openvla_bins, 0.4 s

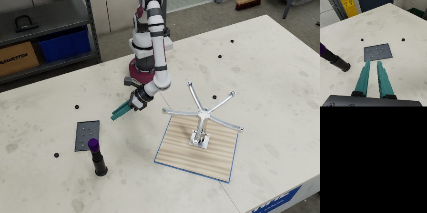R -174 33 1136, -75 50 43, 6 -60 80, 18. Camera 1014, 0 -66 -75

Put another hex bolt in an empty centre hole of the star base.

70 150 158 147 72 129 56
